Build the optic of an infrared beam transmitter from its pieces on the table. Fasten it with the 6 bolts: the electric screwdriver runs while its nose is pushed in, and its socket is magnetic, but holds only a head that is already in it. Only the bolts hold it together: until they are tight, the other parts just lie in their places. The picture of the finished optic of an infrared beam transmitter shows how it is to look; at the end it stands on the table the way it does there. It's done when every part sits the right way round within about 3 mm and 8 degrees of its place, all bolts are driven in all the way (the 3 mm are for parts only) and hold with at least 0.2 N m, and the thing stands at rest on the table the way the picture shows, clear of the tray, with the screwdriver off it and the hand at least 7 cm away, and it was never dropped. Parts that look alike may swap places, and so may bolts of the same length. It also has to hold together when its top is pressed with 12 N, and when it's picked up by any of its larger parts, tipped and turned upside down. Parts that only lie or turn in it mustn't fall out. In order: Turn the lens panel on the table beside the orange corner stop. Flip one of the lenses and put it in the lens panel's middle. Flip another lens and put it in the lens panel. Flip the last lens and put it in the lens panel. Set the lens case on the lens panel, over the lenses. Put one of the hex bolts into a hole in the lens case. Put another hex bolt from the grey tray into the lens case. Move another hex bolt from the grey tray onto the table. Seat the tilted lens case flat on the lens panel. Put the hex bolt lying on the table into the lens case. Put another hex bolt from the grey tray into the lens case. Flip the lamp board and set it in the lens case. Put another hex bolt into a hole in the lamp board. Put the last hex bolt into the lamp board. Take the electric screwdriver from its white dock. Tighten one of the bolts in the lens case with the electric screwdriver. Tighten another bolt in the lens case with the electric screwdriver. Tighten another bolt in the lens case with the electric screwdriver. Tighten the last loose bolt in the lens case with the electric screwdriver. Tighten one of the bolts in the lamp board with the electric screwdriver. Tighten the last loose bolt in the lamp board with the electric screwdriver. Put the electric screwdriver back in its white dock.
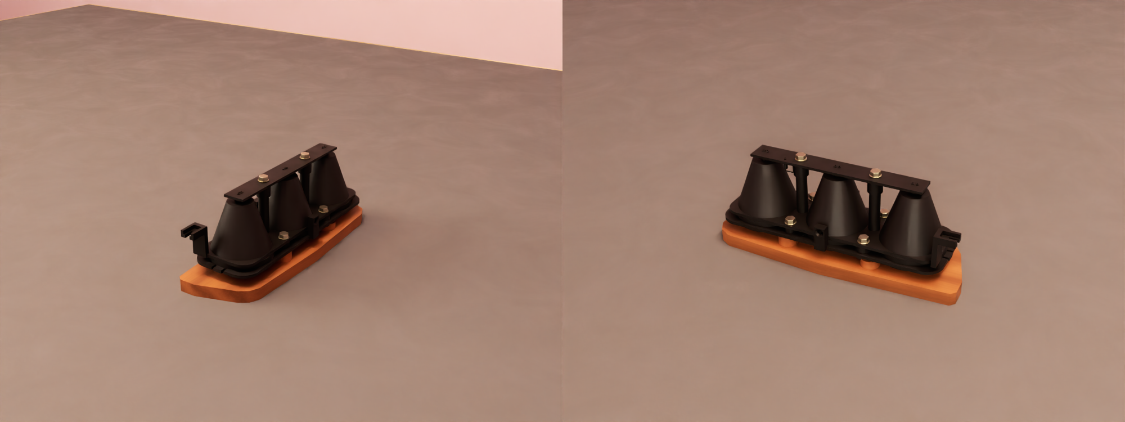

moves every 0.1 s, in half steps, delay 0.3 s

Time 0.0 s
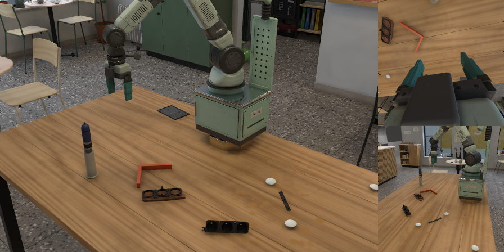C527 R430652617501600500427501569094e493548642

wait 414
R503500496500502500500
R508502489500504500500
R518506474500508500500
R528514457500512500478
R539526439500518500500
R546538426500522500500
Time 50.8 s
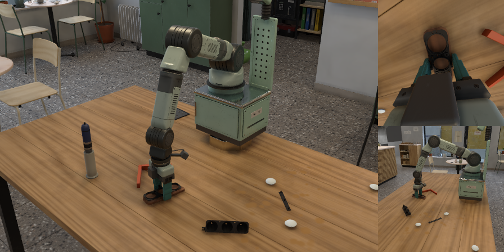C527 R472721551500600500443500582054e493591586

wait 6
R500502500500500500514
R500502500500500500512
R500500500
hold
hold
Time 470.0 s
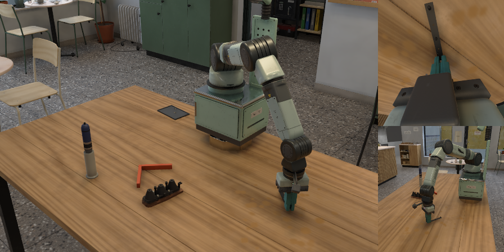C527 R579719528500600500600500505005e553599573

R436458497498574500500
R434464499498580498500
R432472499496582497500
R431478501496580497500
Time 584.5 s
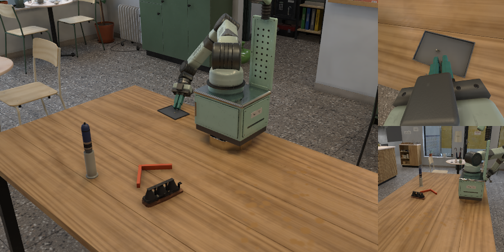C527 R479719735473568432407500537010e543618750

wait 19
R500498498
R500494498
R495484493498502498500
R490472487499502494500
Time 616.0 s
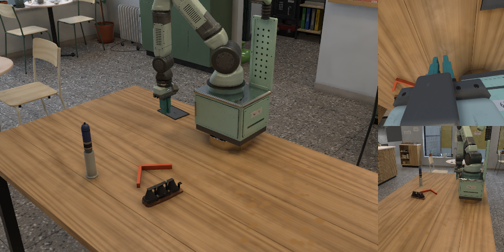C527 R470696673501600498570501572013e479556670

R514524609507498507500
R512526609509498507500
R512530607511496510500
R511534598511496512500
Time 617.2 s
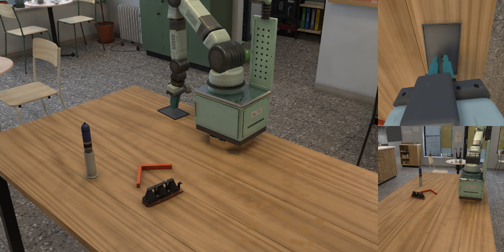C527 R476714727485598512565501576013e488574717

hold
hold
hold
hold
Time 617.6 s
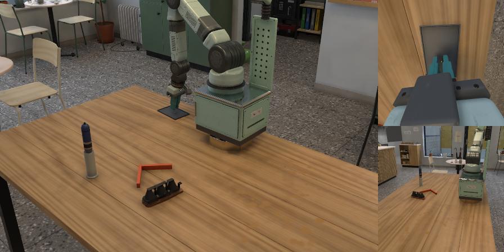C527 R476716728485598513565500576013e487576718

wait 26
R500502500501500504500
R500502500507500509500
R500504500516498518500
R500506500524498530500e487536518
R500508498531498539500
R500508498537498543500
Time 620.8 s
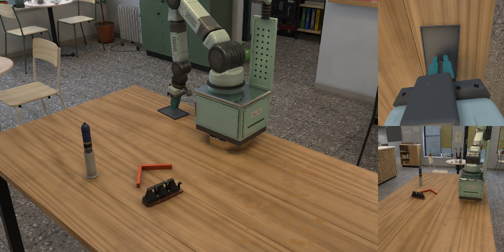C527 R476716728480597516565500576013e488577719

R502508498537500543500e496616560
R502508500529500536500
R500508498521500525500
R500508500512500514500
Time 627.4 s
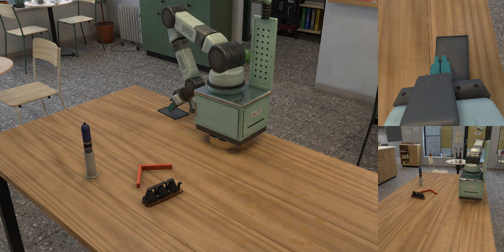C527 R471715723446572544564501577006e481600728

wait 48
R498500500498500498500
R498496502495500493500
R495492505491500489500
R491486509485500480500
R487478508477500473500
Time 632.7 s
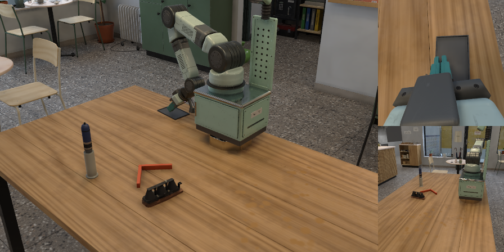C527 R471715724447573543564501577006e481599728

R484466498476500470500
R480456485476502470500
R473450460479502475500
R468450439480502481500
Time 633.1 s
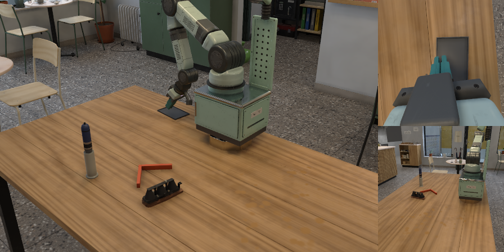C527 R469712725456582536564501577006e483585721

R465456419482502485500
R462464406484502486500
R460470396484502486500
R462476396482504485500
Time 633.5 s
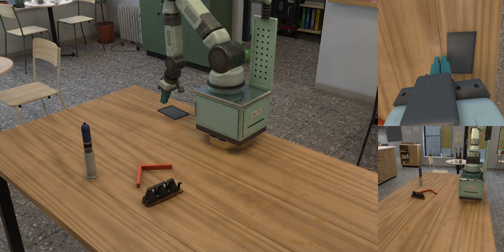C527 R463701716472594521565502576006e485566705

R462480394480504485500
R464482390480502483500
R468486391482502483500
R473488389482504483500
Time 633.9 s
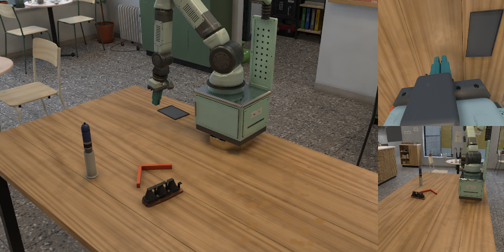C527 R455695694483598510567504574006e481558685

R477490388482504485500
R481492386482502485500
R483494385482502483500
R486494383480504483500
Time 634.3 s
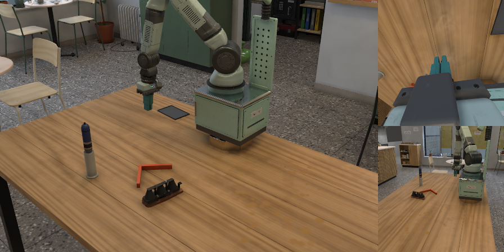C527 R449692674493600499569506572006e478556667

R489496386482504483500
R493498384482504483500
R497500385482502483500
R501500385480504483500
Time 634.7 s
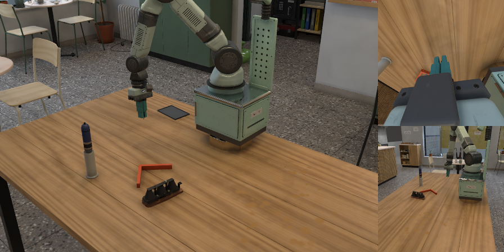C527 R445691647506599484572507569006e476558656

R506500384480504483500
R508502384482504483500
R509504386484502484500
R513506387482502483500
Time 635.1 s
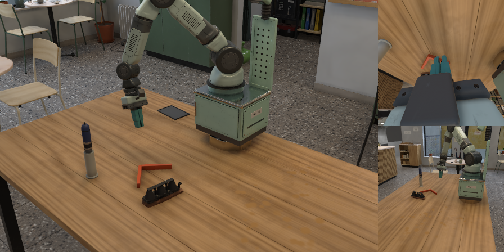C527 R445690623517594472575506566006e472562648

R520508384482504483500
R522510384482504483500
R525512386484502484500
R529514389484502484500
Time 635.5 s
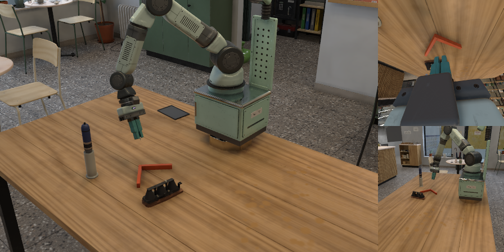C527 R447691600528588460576505564006e468568641

R533516387484504484500
R533520393486504484500
R534524400486502486500
R534528412487502488500
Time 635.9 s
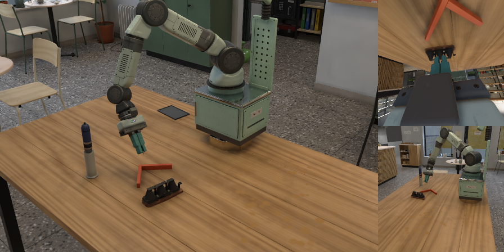C527 R453694576537579451578503563006e463577634

R532532426491502491500
R528534441493502493500
R519530460
R514524474
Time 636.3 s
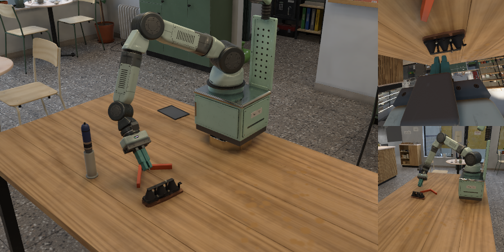C527 R460699556544570443579500561006e459588626

R508516485
R505510493
hold
R500502500
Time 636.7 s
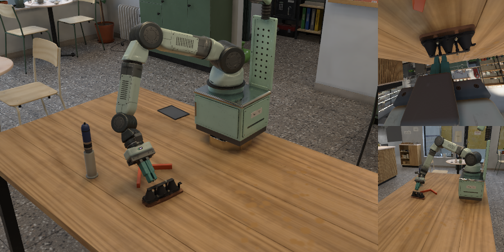C527 R464705548545567442579500561006e458596621

hold
hold
hold
hold
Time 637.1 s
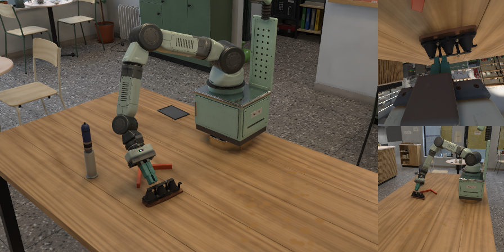C527 R465706547545568442579500561006e458597621

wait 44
R500502500
R500506500
R500510500
R498510500
R498508500
R500504500
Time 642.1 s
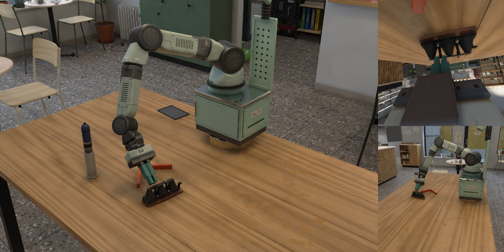C527 R465707547545568442579500561006e458597620

R500502500498500500500
R500502500
hold
hold
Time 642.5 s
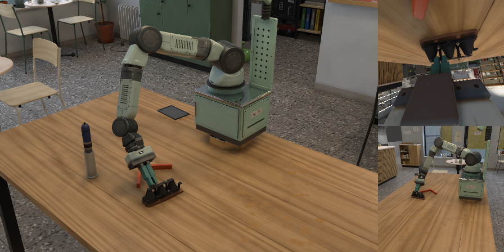C527 R465708547545567442579500561006e457599620

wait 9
R498500502
R497500504
R497500504502500500500
R498500502504500501500
R500502500505500505500
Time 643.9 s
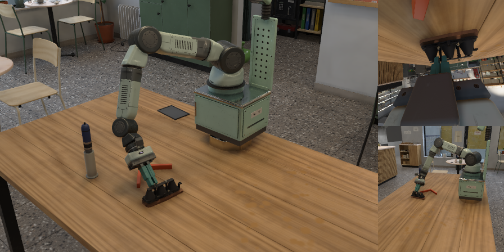C527 R465708547545567441579500561006e457599621

R500500500511500510500
R500500500515500512500
R500500500513500510500
R500502500509500507500
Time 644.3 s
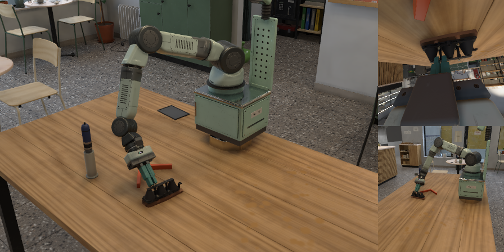C527 R464708548545568442579499561006e457598620

hold
hold
R500502500
hold
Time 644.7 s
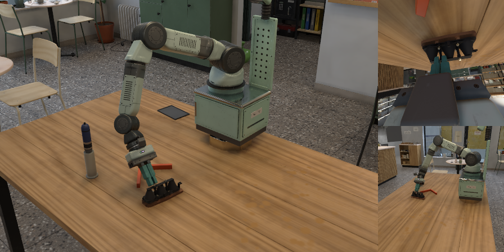C527 R464708548540576448579500561006e462594615

hold
hold
hold
hold
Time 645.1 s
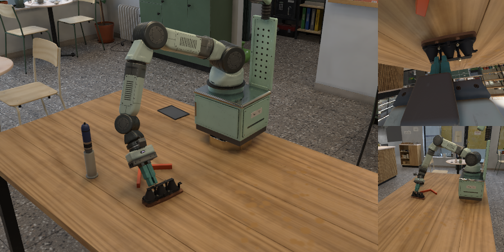C527 R464708548539577449579500561006e462594615

R500498500498500498500
R500496500497500496500
R500496502493500493500
R500496500491500493500
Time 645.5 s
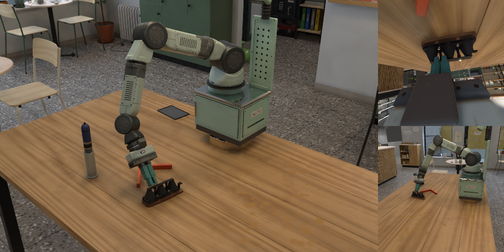C527 R464708548539577449579500561006e462594615

R500494500489500492500
R502492500489500492500
R500494500491500493500
R500496500495500495500
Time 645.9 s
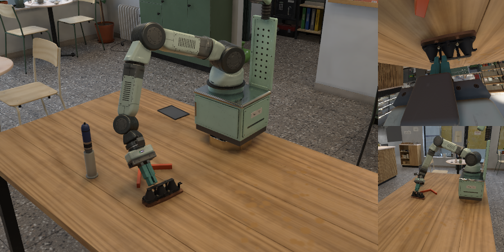C527 R464707548542573446579500561006e460595617

hold
hold
hold
hold
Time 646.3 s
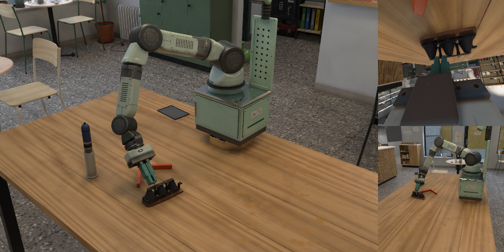C527 R464706548545567441579500561006e457598621

hold
hold
hold
hold
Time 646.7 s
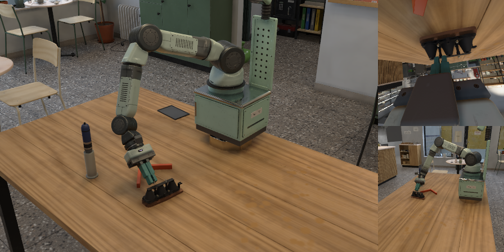C527 R464706548545567441579500561006e457598621

hold
hold
hold
hold
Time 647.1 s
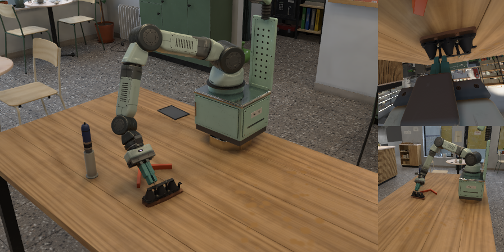C527 R464706548545567441579500561006e457598621

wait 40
R500502500
R500504498
R502506498
R502506498
R502506498
R500506498
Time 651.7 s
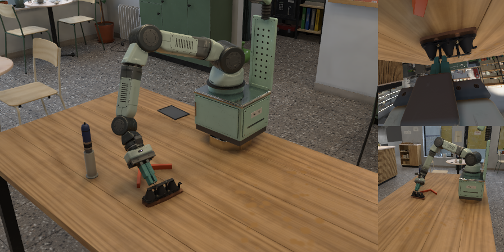C527 R464707548545567441579500561006e457598621

R500504498
R500502500
R500502500
hold
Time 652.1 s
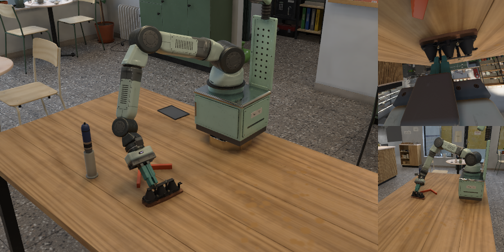C527 R465708547545567441579500561006e457599620

hold
hold
hold
hold
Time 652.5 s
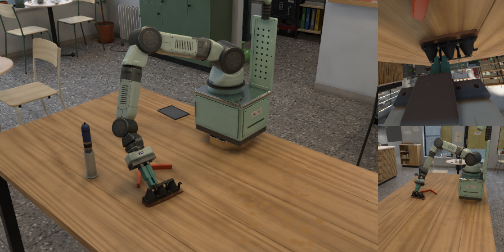C527 R465708547545567441579500561006e457600620

hold
hold
hold
hold
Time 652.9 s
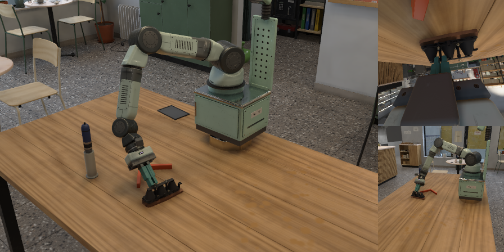C527 R465708547545567441579500561006e457600620

hold
R498502502
hold
R497500504
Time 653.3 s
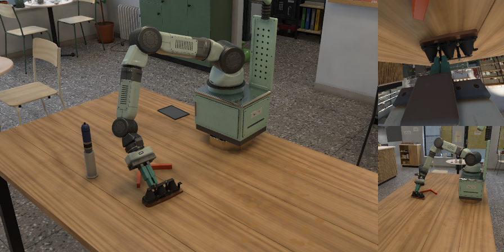C527 R465708547545567441579500561006e457600620

hold
R498500502504500503500
R500500500507500507500
R500500500513500510500
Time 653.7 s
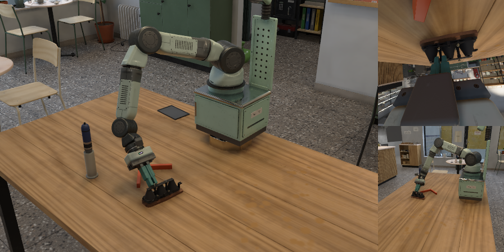C527 R464709548545567441579500561006e457600621

R500500498515500510500
R502498498513500510500
R502498500507500507500
R500500500
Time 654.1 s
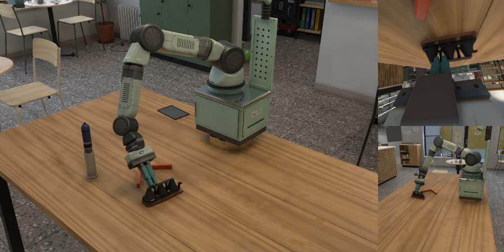C527 R464709548543572445579500561006e459597618

hold
hold
hold
hold
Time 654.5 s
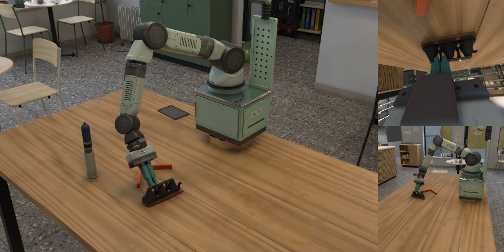C527 R464708548539577449579500561006e462594615

hold
hold
R500500500500500500514
R500500500500500500503
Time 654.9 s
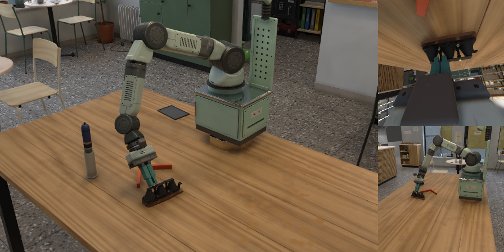C527 R464708548539577449579500561006e462594615

hold
hold
hold
hold
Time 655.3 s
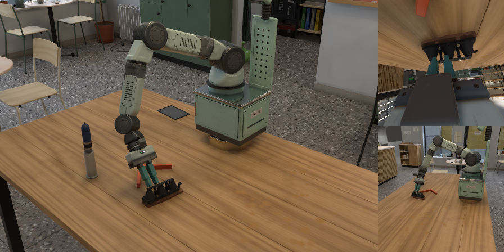C527 R464708548539577449579500561020e462594615

hold
hold
hold
hold
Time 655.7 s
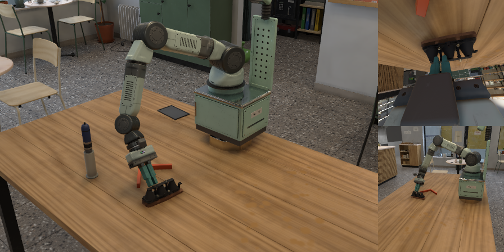C527 R464708548539577449579500561008e462594615

hold
hold
hold
hold
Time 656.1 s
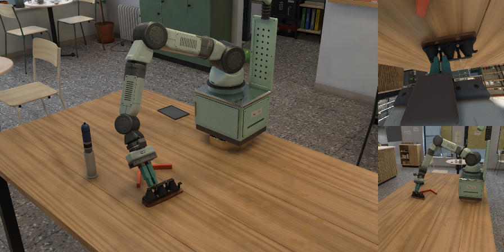C527 R464708548539577449579500561008e462594615

hold
hold
hold
hold
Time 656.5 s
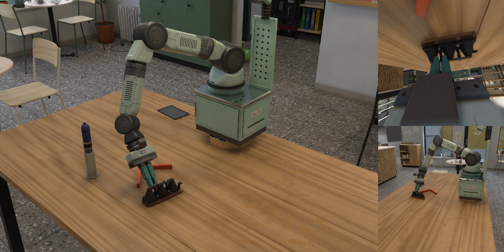C527 R464708548539577449579500561008e462594615

hold
hold
hold
hold
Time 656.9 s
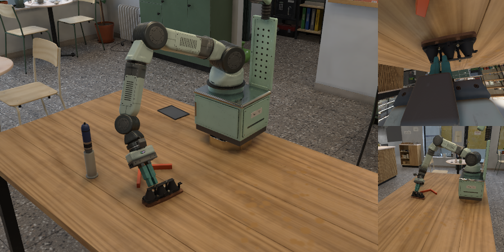C527 R464708548539577449579500561008e462594615

hold
hold
hold
hold
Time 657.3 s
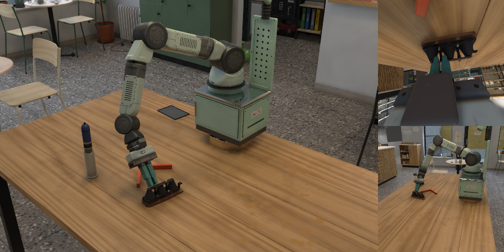C527 R464708548539577449579500561008e462594615

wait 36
R500498502
R499496504
R497490506
R495482507
R491468509502500502500
R487456510502498502500
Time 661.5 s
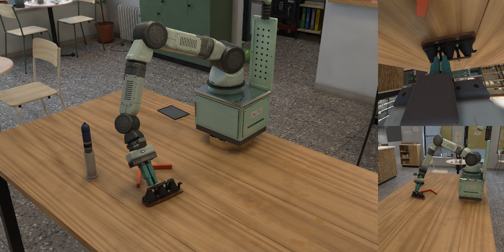C527 R464708548539577449579500561008e462593615

R478442513503496506500
R467434520505494509500
R452426528508488515500
R441428534509484519540
